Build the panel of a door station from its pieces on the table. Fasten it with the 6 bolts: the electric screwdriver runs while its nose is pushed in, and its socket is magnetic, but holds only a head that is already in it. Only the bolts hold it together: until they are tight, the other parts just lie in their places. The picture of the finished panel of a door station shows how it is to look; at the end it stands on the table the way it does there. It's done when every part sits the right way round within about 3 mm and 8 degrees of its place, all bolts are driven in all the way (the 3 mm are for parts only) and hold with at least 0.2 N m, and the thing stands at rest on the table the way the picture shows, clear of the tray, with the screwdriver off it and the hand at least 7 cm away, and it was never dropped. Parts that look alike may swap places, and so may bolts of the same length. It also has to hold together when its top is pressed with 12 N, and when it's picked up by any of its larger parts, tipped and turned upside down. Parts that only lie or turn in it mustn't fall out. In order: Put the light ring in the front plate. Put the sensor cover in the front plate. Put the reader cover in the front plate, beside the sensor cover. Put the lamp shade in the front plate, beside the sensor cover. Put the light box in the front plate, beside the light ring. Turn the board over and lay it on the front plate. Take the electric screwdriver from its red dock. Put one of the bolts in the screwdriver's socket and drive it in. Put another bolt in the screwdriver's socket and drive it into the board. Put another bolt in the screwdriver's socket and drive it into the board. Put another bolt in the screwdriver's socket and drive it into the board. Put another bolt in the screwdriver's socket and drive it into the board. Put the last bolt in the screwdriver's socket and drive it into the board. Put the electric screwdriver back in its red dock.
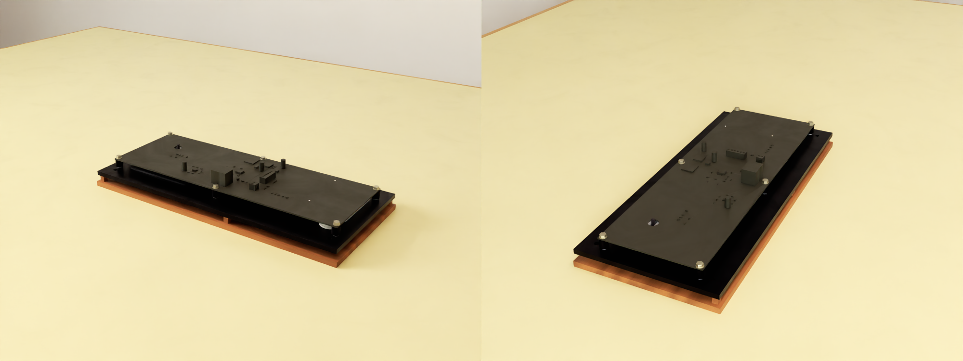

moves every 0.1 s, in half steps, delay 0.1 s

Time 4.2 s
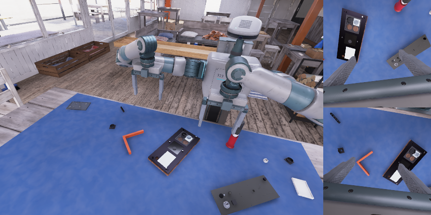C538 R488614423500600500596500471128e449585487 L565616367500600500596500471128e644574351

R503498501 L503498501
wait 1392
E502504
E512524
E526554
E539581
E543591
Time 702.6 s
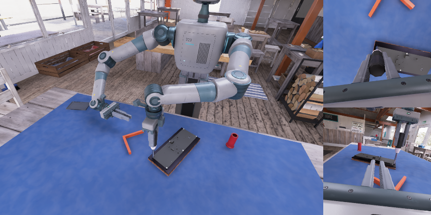C538 R460656424589501454454500411014e409603521 L498646370500600500535500594032e580574390

L503502503
L503498503501498502500
L503494503501496502500
L503494503501492502500
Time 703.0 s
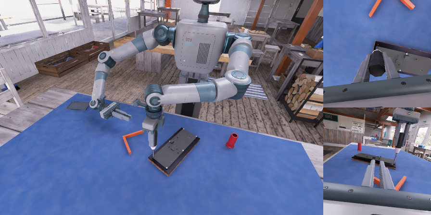C538 R460656423589501454454501411014e409603521 L498645370500600500534500594032e581573390

L502490501501492502500
L502484501
L503482503
hold
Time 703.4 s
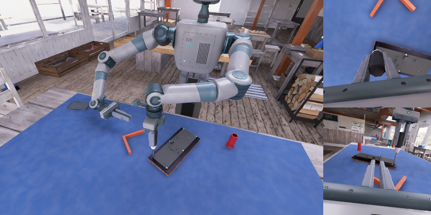C538 R460656423589501454454501411014e409602521 L498644370500600500530500595032e581573389

hold
hold
hold
hold
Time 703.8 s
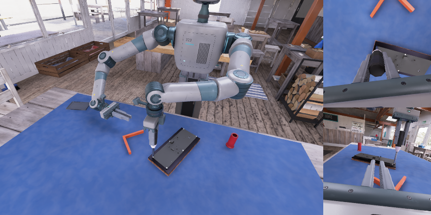C538 R460656423589501454454501411014e409602521 L498643370499600500530500595032e582573389

hold
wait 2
L504488501500502500500
L509470501500508500500
L528460508500510500500
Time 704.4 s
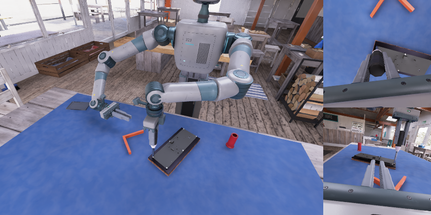C538 R460656423589501454454501411014e409602521 L498642370499600500532500595032e582572389

L562468517
L594484528500504500500
L614494532
L619498535
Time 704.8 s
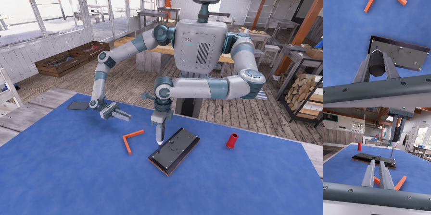C538 R460656423589501454454501411014e409602521 L511638373499600499535501594032e596570384

L619498535
L612498532
L603498529
L585502526
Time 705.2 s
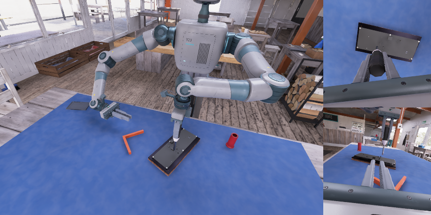C538 R460656423589501454454501411014e409602521 L530638378499600499535501594032e616571381

L565512520
L544520514
L523524508
L509520503
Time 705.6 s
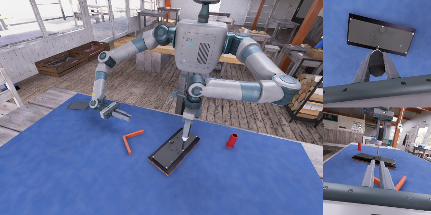C538 R460656423589501454454501411014e409603521 L538642381499600500535501594032e624573382

L505514503
L502508501
L503506503
L502504501
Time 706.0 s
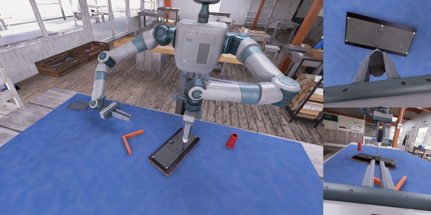C538 R460656423589501454454501411014e409603521 L539644381499600500535500594032e624575382

L502504501
L502502501
L502504501
L502506501
hold
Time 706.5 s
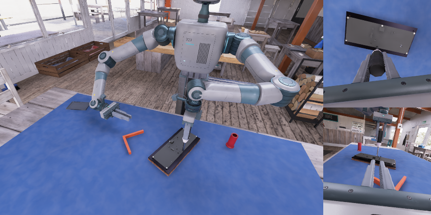C538 R460656424589501454454501411014e409603521 L539645381500600500535500594032e624575382

L502506501
L503508503
hold
L504508501
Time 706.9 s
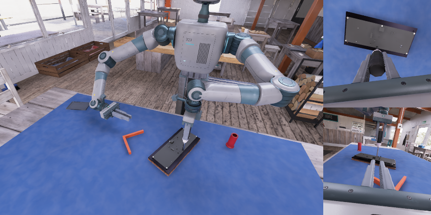C538 R460656424589501454454500411014e409603521 L539645381500600500535500594031e624575382

L502508499498500501490
L504506501498500501490
L504506501498500501490
hold
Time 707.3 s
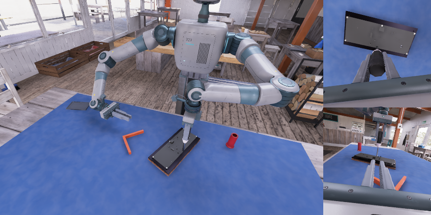C538 R460656424589501454454500411014e409603521 L539646381500600500535500594032e624576382

hold
L502504499500500500500
hold
hold
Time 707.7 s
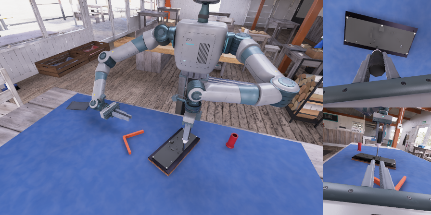C538 R460656424589501454454500411014e409603521 L539646381500600500535500594032e624576382

hold
L504504501
hold
hold
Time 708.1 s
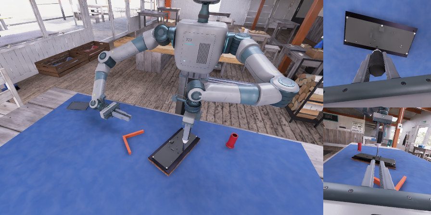C538 R460656424589501454454500411014e409603521 L539646381500600500535500594032e624576382

L502502501
L502498501498498501500
L502494501498494501500
L504494501500492500500
L504492501500492500500
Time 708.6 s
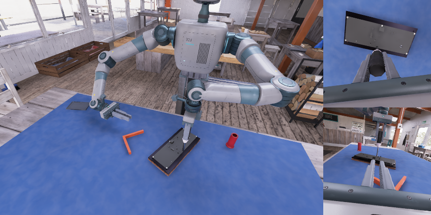C538 R460656423589501454454501411014e409603521 L539645381500600500533500594032e624575382

L502486501
L502482501
L502482501
hold
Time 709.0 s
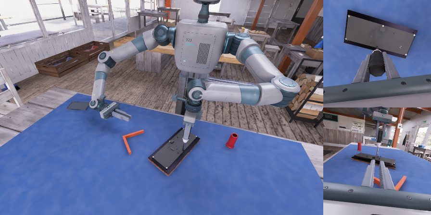C538 R460656423589501454454501411014e409602521 L539644381500600500530500595032e624575382

hold
hold
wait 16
L502494501
L502478501
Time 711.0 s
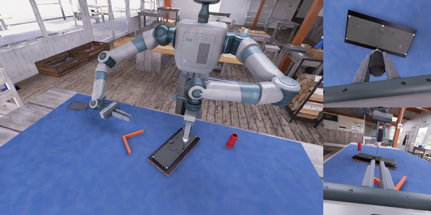C538 R460656423589501454454501411014e409603521 L539643381500600500530500595032e624574382

L502456501500502500500
L512430505500506500500
L526412509500508500500
L557416514
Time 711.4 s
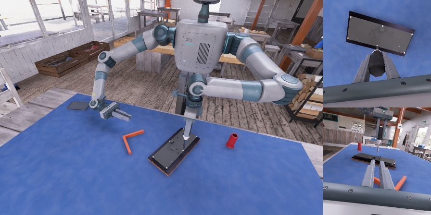C538 R460656423589501454454501411014e409603521 L540636381500600500532500595032e625569381

L584434520500504500500
L608458525
L618472529
L620480528
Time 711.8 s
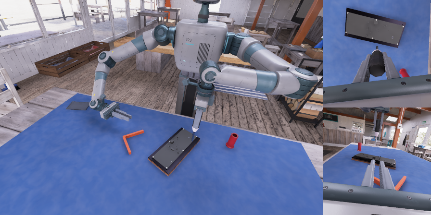C538 R460656423589501454454501411014e409603521 L554625385499600499534501594032e641564383

L618482529
L620484528
L620482528
L620482528
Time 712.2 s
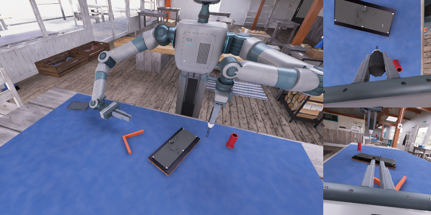C538 R460656423589500454454501411014e409603521 L574623389499600499535501594032e661563388

L620482530e615486555
L621482532
L620482530
L614486530
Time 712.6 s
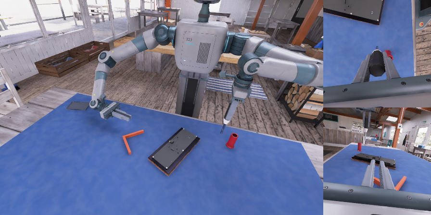C538 R460656423589500454454500411014e409602521 L594620394499600499535501594032e681561399

L602490527
L580508522
L557526516
L532534509
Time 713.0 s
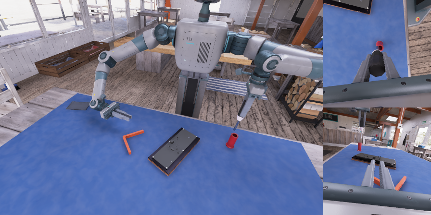C538 R460656424589501454454500411014e409602521 L611620398499600499534501594032e695561410

L516530505
L505520503
hold
hold
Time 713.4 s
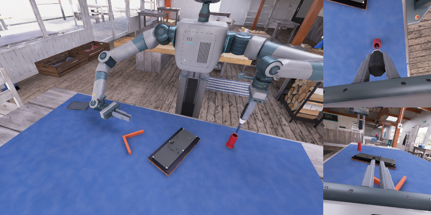C538 R460656423589501454454501411014e409602520 L613625398500600500535500594032e697563412

hold
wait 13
L501500502
L501514502
L501534502
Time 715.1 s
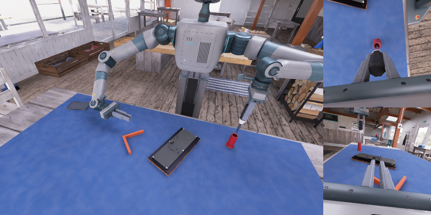C538 R460656423589501454454501411014e409602521 L613626398500600500534500594032e697564412

L501550502
L501558502
L499560504
L501558504
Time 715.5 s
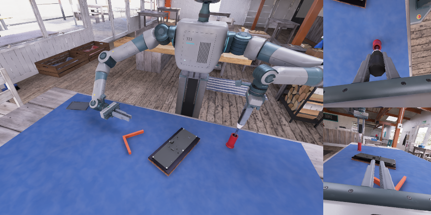C538 R460656423589501454454501411014e409602521 L613636398500600500534500594032e697568412

L499548502
L501540502
L501530502
L501524502
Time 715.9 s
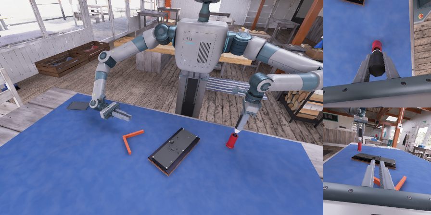C538 R460656423589501454454501411014e409602521 L613644398500600500535500594032e696572412

L501522502
L501522502
L501520502
L501516502
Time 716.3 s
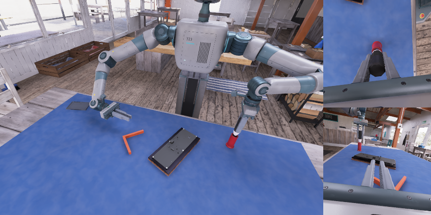C538 R460656423589501454454501411014e409602521 L613649398500600500534500594032e696574413

L501510502
hold
hold
hold
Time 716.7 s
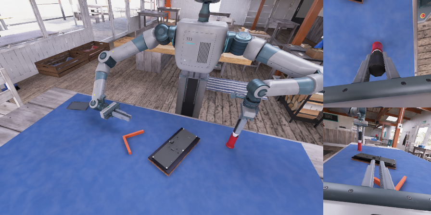C538 R460656423589501454454501411014e409602521 L613650398500600500535500594032e696575413

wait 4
L501498502500502500524
hold
hold
hold
L502496501
L502482501
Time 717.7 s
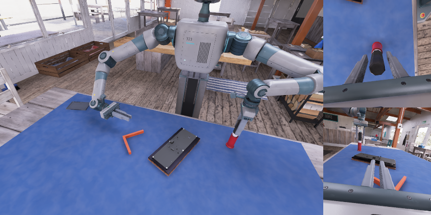C538 R460656423589501454454501411014e409602520 L613650398500600500535500594056e696575413

L501462502
L501438502e503468495
L501420504
L501414502
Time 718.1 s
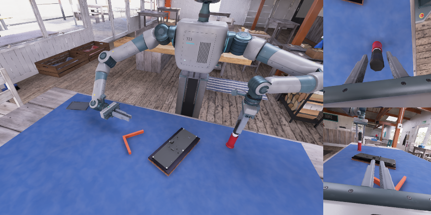C538 R460656423589501454454500411014e409602520 L613643398500600500535500594056e696570412

L501418504
L501430502
L502444501
L502460501
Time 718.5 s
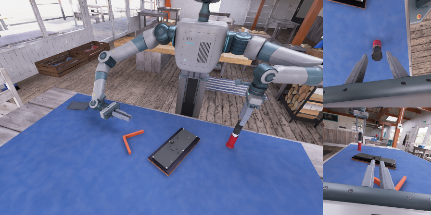C538 R460656423589501454454501411014e409602520 L613630399500600500535500594056e696565412

L501474502
L501486502
hold
hold
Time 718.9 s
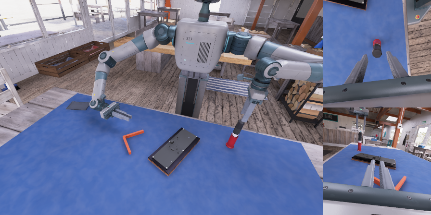C538 R460656423589501454454501411014e409602520 L613625399500600500535500594056e696564411

hold
hold
hold
hold
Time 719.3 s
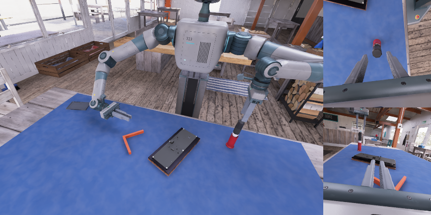C538 R460656423589501454454501411014e409602520 L613625399500600500535500594056e696564411

hold
hold
hold
hold
